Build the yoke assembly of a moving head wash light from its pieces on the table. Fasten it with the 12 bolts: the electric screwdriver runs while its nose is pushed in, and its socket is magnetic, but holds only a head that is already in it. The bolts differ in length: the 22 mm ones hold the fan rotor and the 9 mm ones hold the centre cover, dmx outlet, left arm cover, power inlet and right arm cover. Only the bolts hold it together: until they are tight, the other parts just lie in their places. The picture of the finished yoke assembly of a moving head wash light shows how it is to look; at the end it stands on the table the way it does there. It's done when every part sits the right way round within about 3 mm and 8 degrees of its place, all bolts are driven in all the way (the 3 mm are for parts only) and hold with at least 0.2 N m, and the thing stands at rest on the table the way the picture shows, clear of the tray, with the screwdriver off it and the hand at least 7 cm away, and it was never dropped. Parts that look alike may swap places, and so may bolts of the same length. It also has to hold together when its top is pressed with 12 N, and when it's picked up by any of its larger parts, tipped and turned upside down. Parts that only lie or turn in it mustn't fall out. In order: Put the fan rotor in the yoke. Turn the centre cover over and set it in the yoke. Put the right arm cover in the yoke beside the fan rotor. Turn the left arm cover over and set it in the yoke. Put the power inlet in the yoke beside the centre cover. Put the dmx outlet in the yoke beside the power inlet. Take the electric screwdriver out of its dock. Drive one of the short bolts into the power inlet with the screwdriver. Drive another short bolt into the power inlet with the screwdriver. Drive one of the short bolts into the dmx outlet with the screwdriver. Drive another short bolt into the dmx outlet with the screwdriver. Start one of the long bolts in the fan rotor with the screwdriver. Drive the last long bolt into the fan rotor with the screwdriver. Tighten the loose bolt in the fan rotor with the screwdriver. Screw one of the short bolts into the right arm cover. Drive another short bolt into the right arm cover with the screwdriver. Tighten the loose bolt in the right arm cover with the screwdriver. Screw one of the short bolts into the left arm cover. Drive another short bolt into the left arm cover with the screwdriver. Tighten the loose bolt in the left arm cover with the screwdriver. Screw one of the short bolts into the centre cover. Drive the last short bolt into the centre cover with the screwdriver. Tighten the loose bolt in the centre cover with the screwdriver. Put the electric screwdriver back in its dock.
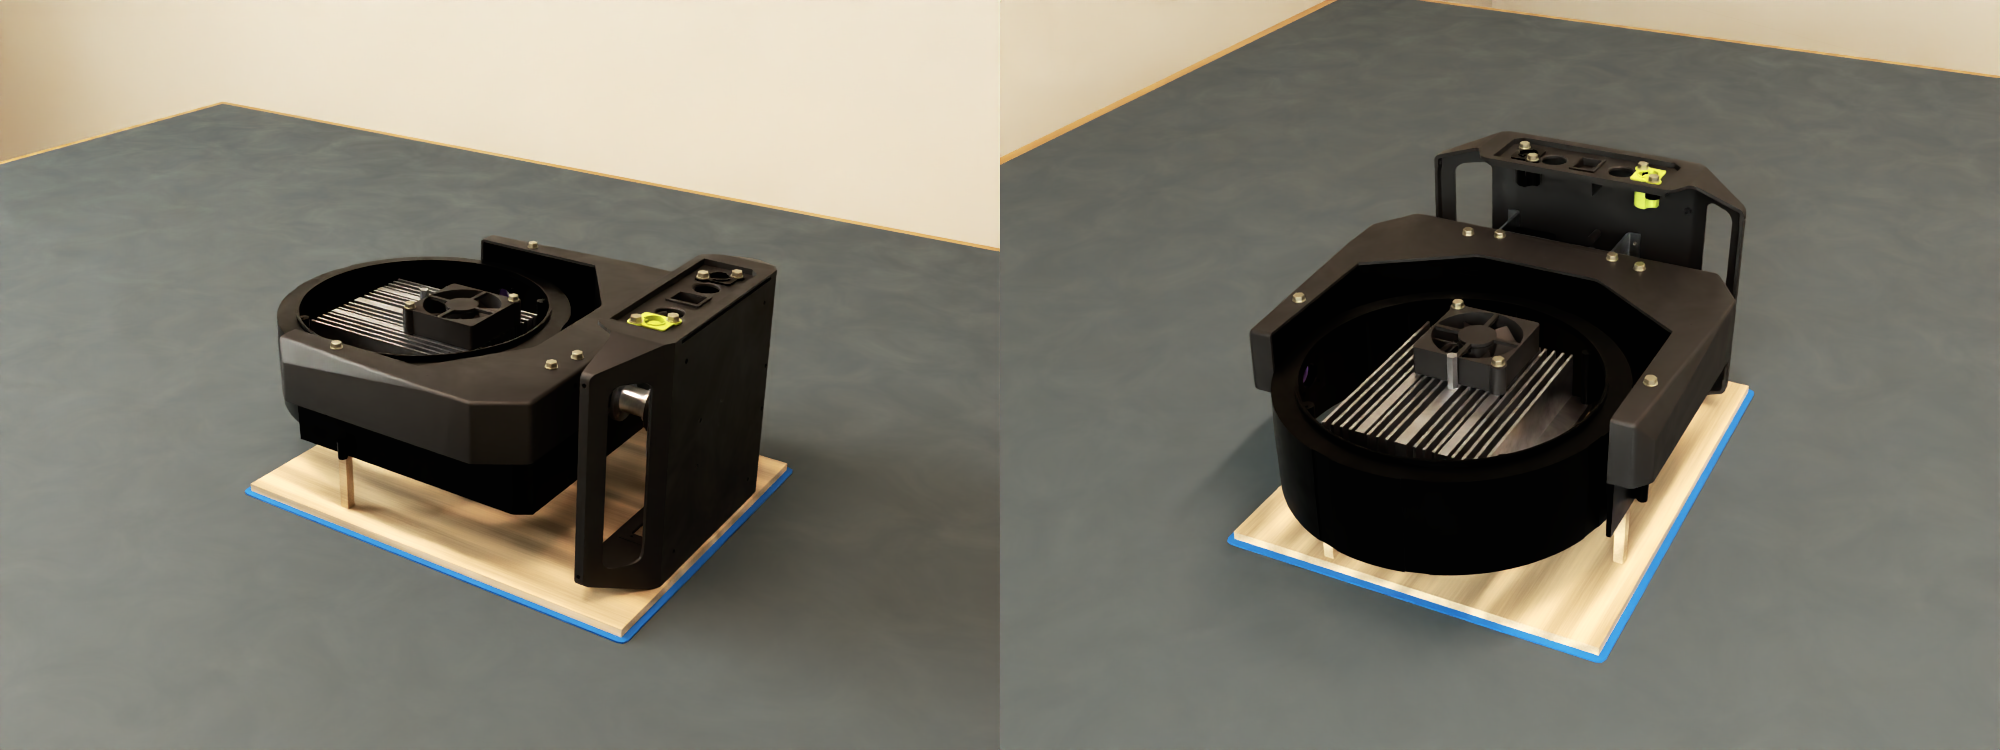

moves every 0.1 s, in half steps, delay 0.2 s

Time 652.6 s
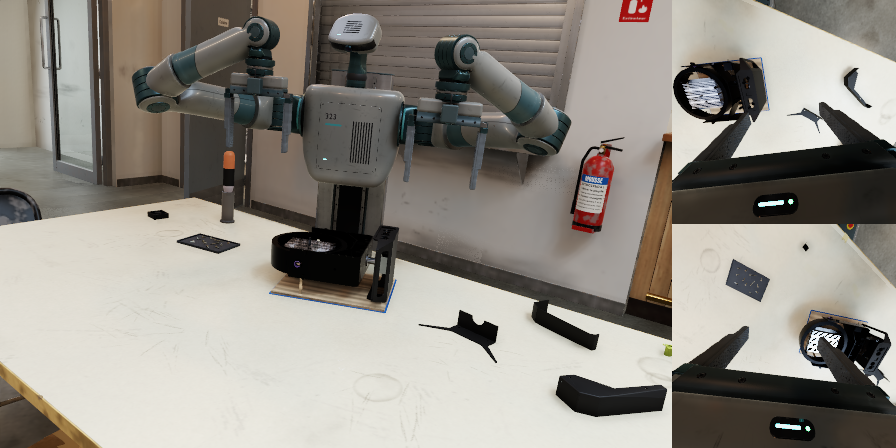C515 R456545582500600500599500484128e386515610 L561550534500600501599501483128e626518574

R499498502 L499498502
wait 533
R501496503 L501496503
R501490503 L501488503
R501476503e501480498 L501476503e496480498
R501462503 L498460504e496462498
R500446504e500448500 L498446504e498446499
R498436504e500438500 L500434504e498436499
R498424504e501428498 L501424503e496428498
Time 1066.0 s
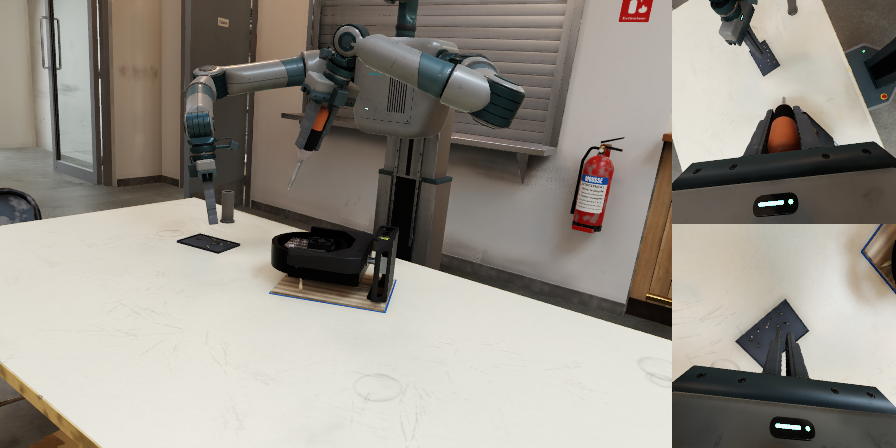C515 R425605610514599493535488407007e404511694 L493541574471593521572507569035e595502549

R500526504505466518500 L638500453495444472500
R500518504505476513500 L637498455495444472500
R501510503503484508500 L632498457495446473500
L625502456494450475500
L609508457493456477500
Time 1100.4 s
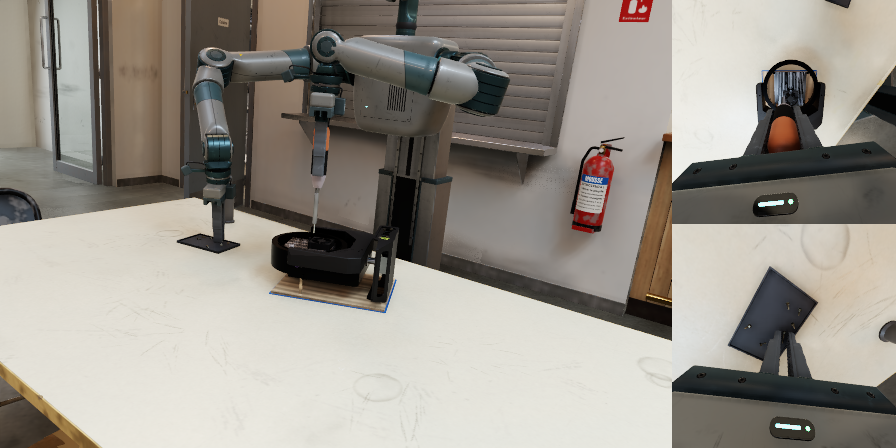C515 R427617618501599513505487599012e410499676 L496551549499600501508499600035e580498550

hold
hold
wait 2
R497498501500500500497
R495496498
R492496494
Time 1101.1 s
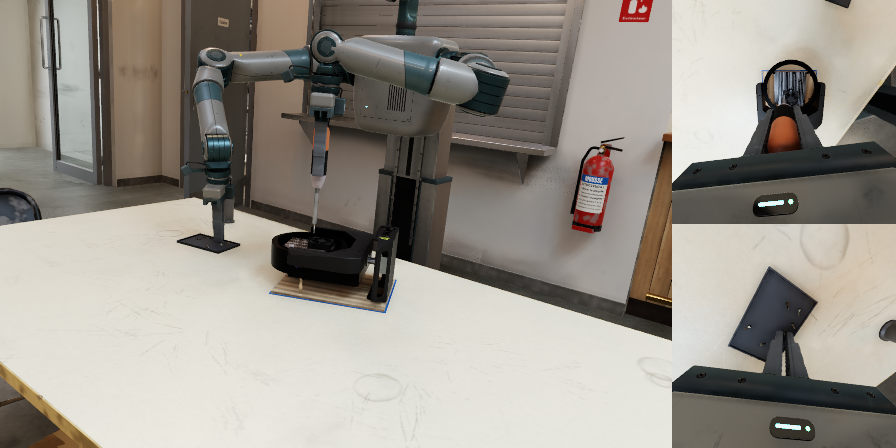C515 R427617618501599513506487599006e410499676 L496552549499600501508499600035e580498550

R493496492499500502507
R492498494
R494500495500498500515
R496500498500500500504
hold
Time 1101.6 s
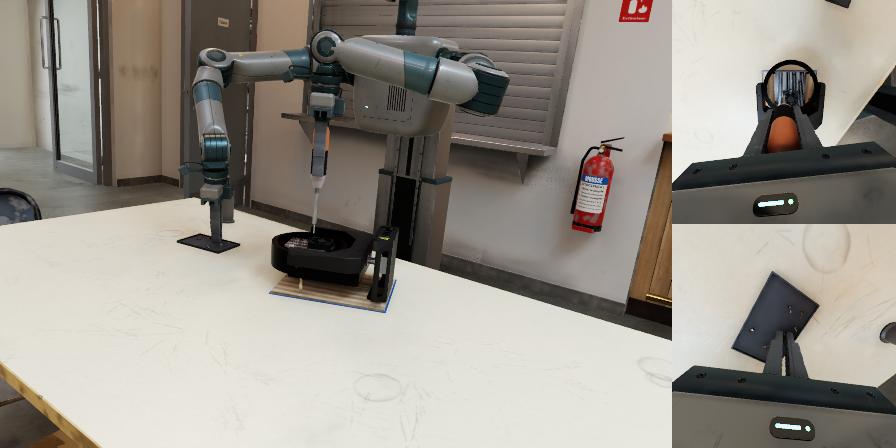C515 R426617617501599513506487599019e411499675 L496552549499600501508499600035e580498550

hold
hold
hold
hold
hold
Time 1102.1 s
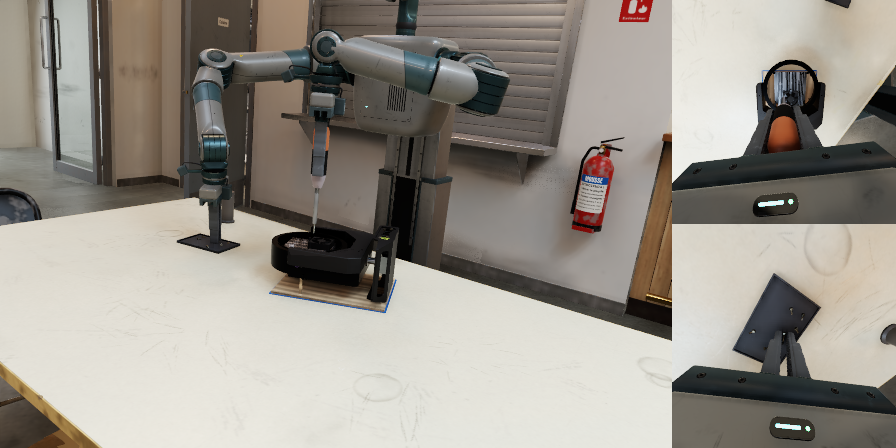C515 R425617616501599513506487599010e411500675 L496551549499600501508499600035e580498550

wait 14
R502498501496500500500
R504498502493500501500
R504496500487498500500
R508494501484498501500
R508494501482498501500
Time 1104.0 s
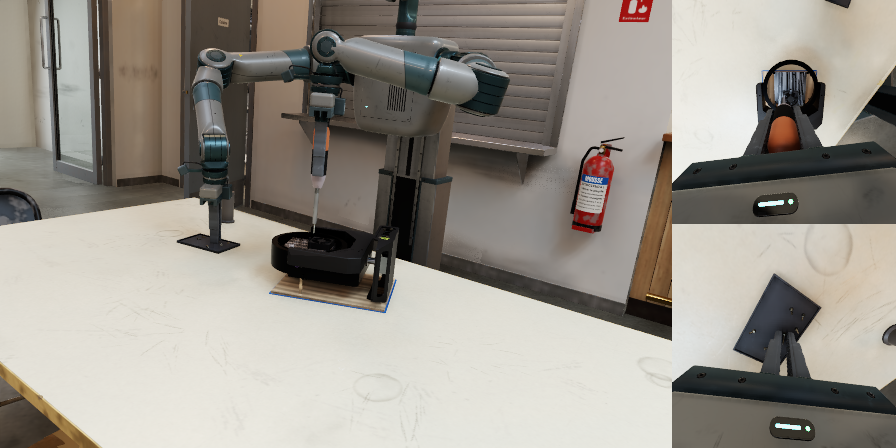C515 R426617616501600510506490599010e410499677 L496552549499600501508499600035e580498550

R510496502485500500500
R506500501489500500500
R504502500
R502504501497500501500
R502504501
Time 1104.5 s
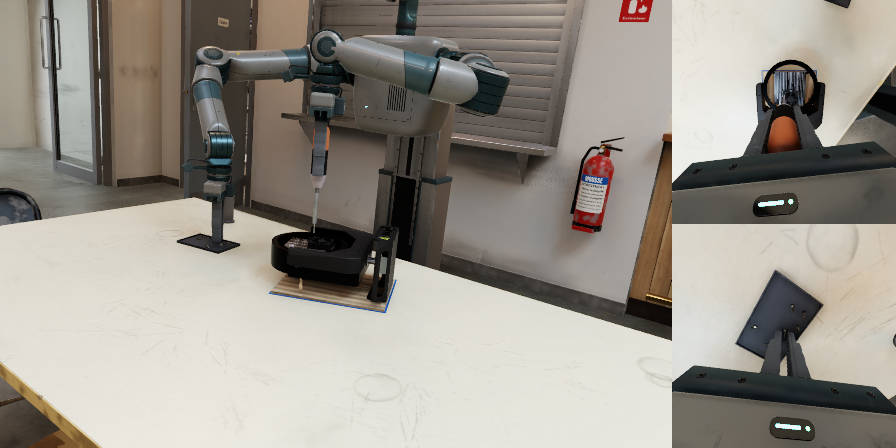C515 R427616616500600500505500600010e407498682 L496551549499600501508499600035e580498550

hold
hold
hold
R502498501500500500490
hold
hold
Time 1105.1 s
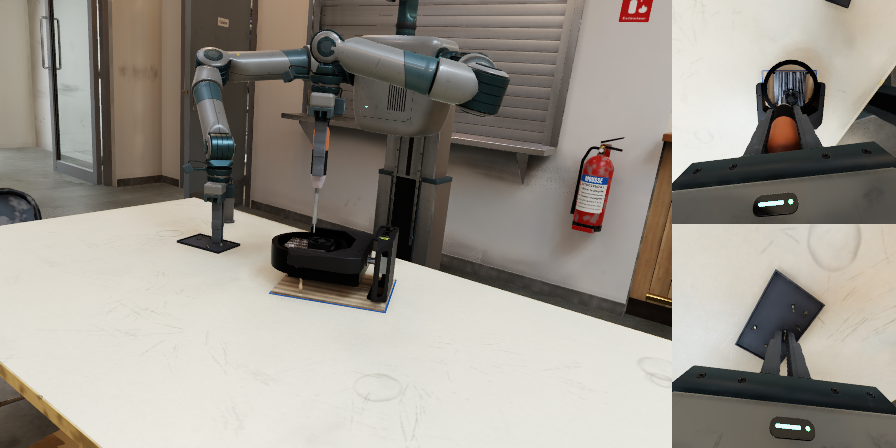C515 R427617616500600500505500600010e407499681 L496551549499600501508499600035e580498550

hold
hold
hold
hold
hold
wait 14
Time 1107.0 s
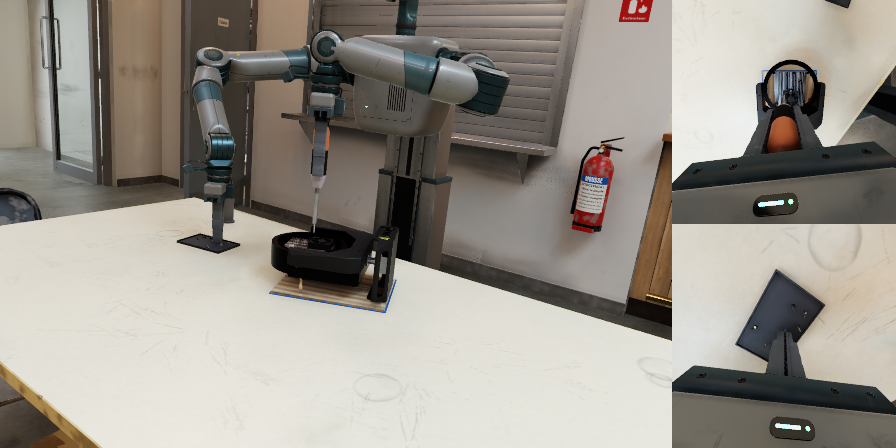C515 R427617616500600500505500600001e407499681 L496551549499600501508499600035e580498550

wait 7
L501498503
L497506503
L493516506
L490520507
L491520505
hold
hold
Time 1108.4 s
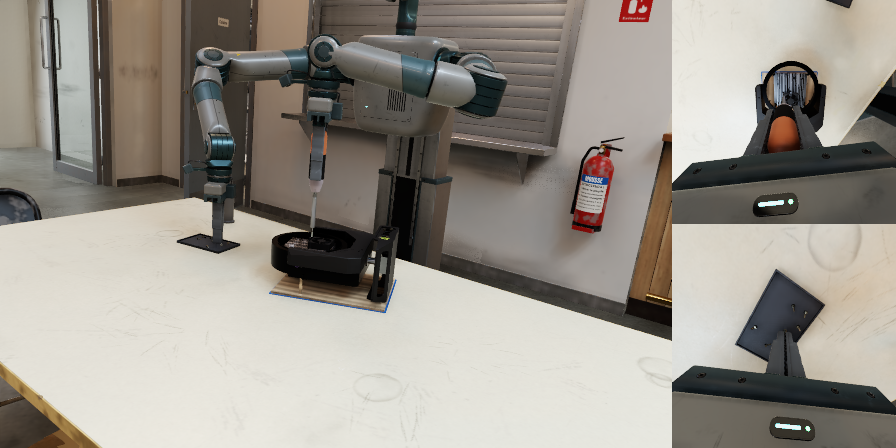C515 R427617616500600500505500600001e407499681 L494554549500600501508499600035e579499551

L501498503
hold
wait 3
L502500501
L502504501
L502508501
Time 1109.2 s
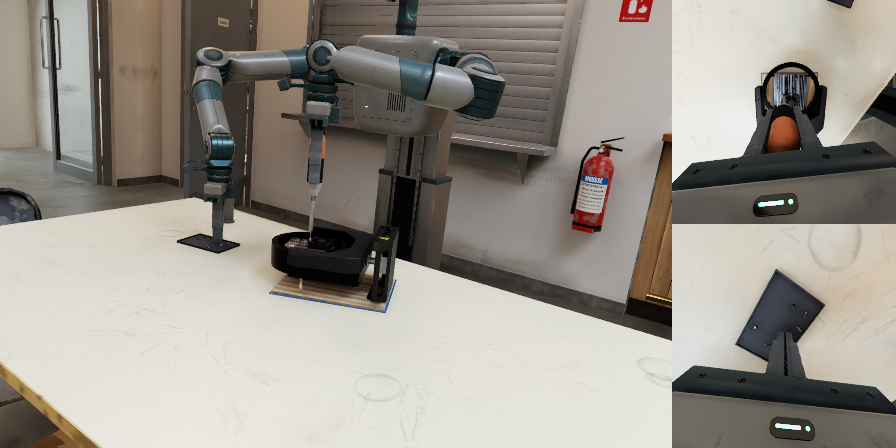C515 R427617616500600500505500600001e407499681 L494556549499600501508499600035e579500551

L504506502
L504504502
L504504502
L504506502
L504506502
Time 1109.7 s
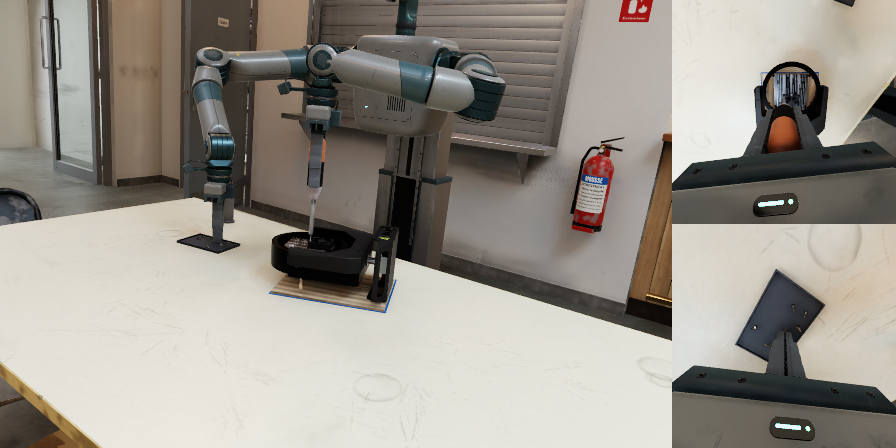C515 R427617616500600500505500600001e407499681 L494558549499600501508499600035e579502551

L504506502
L503504503
L503502503
L501502503
hold
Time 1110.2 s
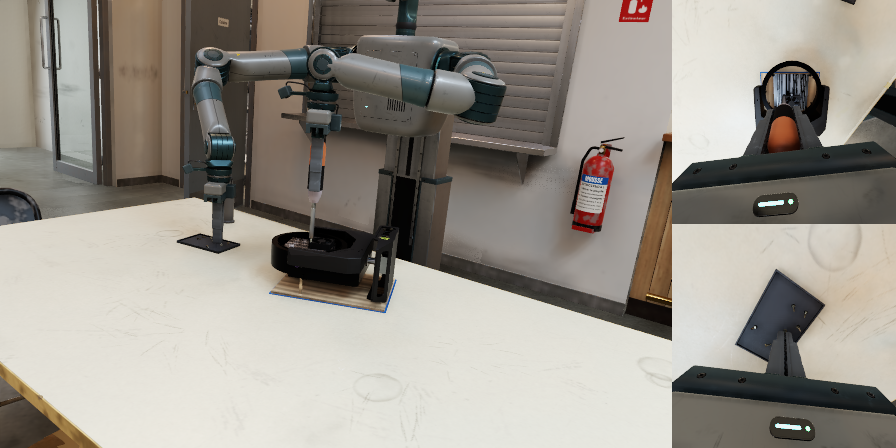C515 R427617616500600500505500600001e407499681 L494560549499600501508499600035e579503551

L502500501
L501496503
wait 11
L502496501
L502494501
L502492501
hold
hold
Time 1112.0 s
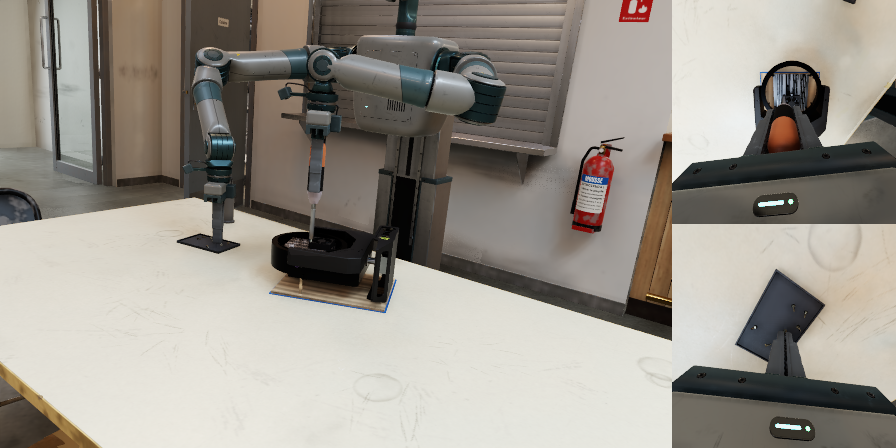C515 R427617616500600500505500600001e407499681 L494561549499600501508499600035e579503551

hold
hold
L501496503
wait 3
L500496504
hold
L498498504
L498500504
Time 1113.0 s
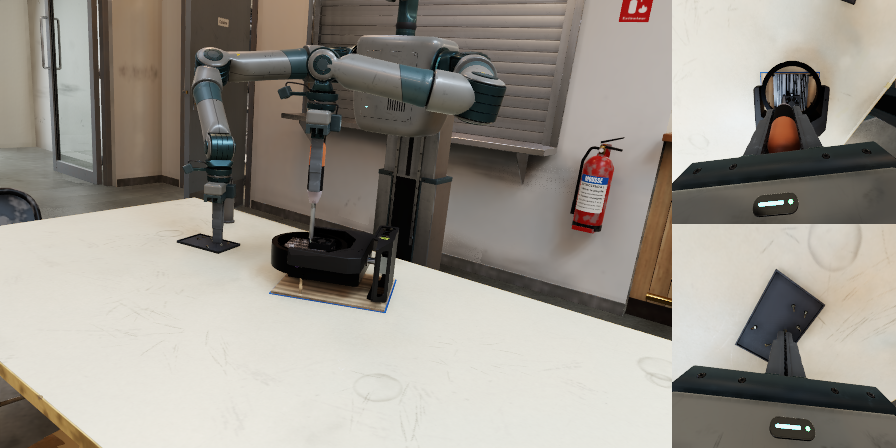C515 R427617616500600500505500600001e407499681 L494560549499600501508499600035e579503551

L499500502
L499500502
L502496501
hold
hold
hold
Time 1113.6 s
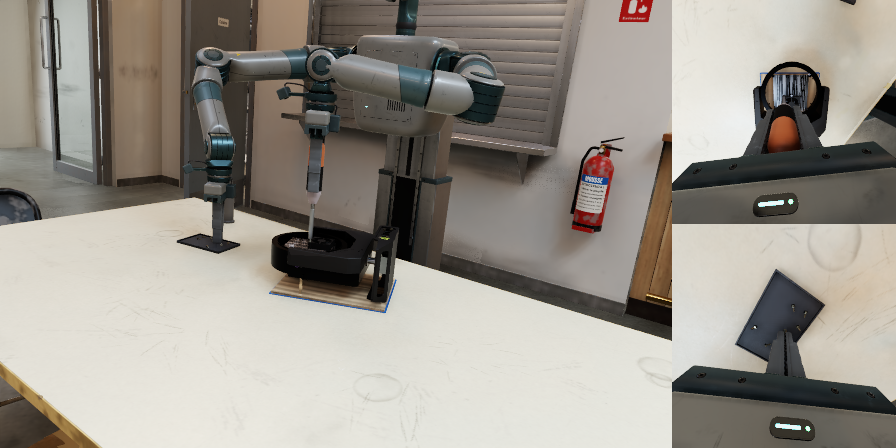C515 R427617616500600500505500600001e407499681 L494561549500600501508499600035e579503551

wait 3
L501498503
L503500503
L504504502
L504506502
hold
L504506502
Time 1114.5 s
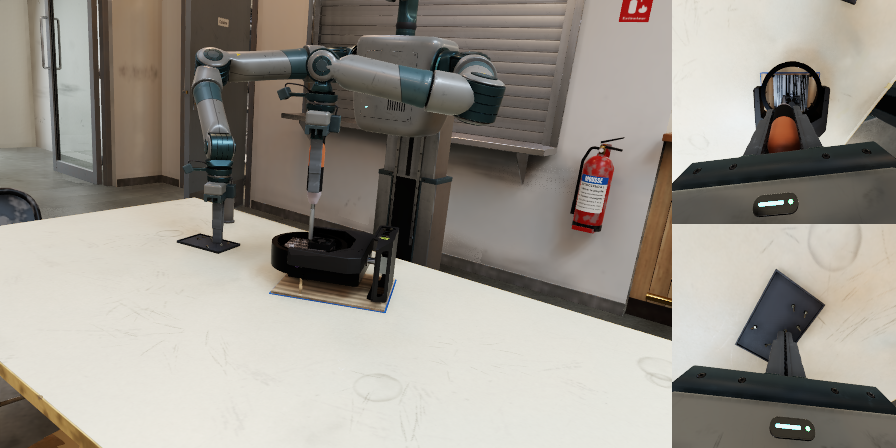C515 R427617616500600500505500600001e407499681 L494561549499600500508500600035e579503551

L503504503
L501504503
hold
L502504501
hold
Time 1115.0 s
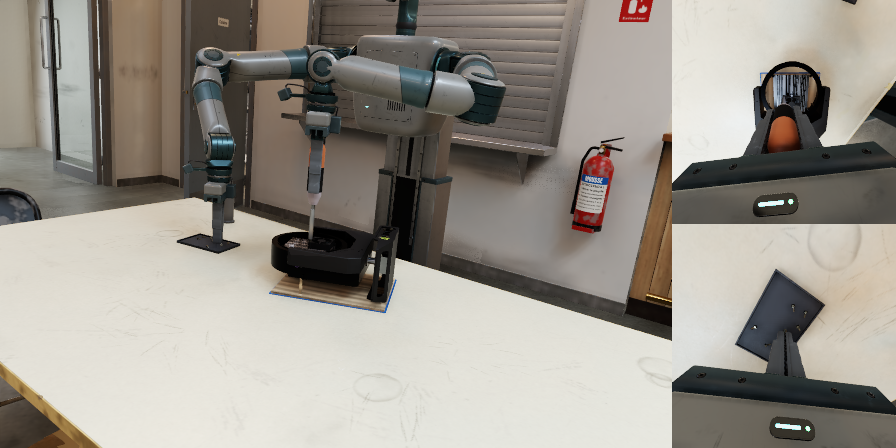C515 R427617616500600500505500600001e407499681 L494561549499600500508500600035e579503551

L503504499
L504504500
L505504502
hold
L503504503
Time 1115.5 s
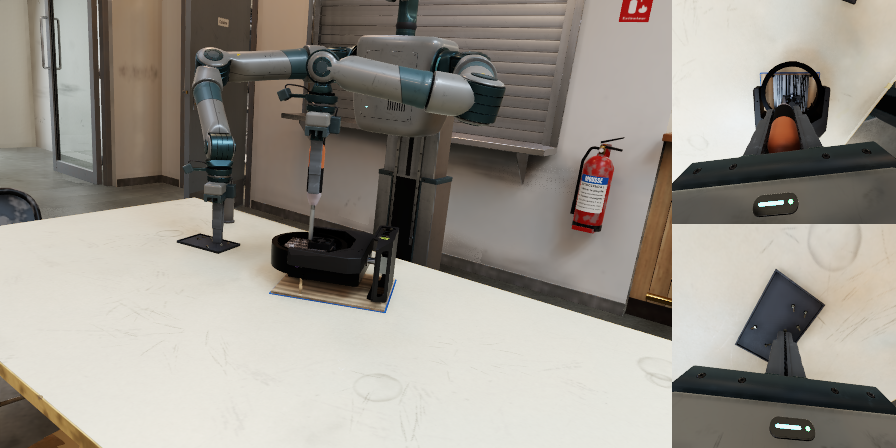C515 R427617616500600500505500600001e407499681 L494562549499600501508499600035e579503551

hold
L502502501
hold
hold
L502498501
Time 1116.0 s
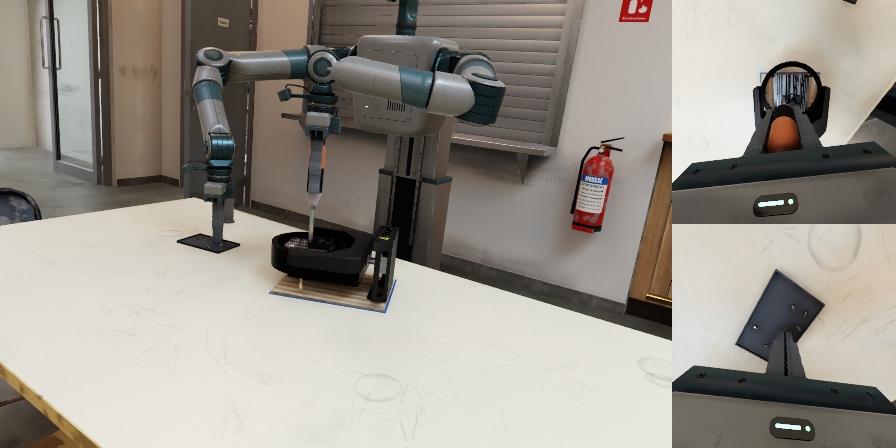C515 R427617616500600500505500600001e407499681 L494562549499600501508500600035e579503551

L502494501
hold
hold
hold
hold
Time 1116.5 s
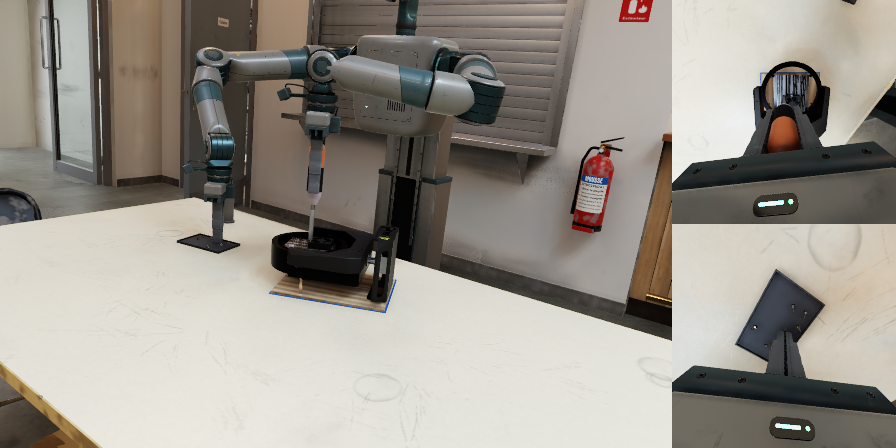C515 R427617616500600500505500600001e407499681 L494561549499600501508499600035e579503551

hold
hold
hold
hold
hold
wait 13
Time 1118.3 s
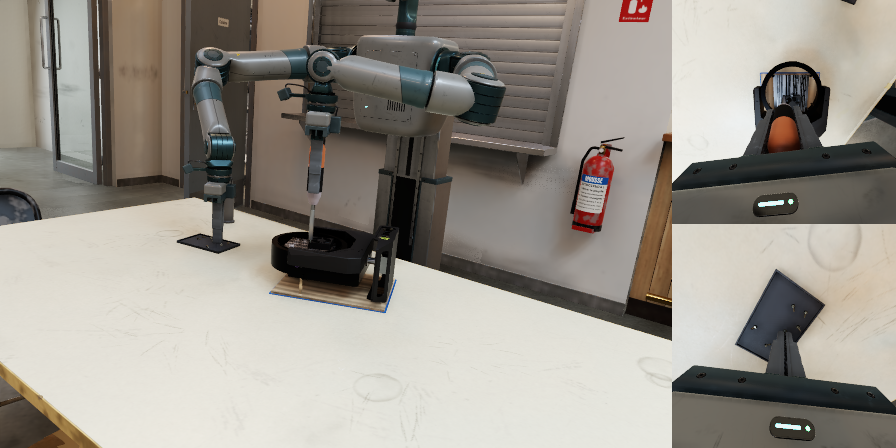C515 R427617616500600500505500600001e407499681 L494561549499600501508499600035e579503551

hold
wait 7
R502494501
R502484501
R502470501
R502458501498494499500
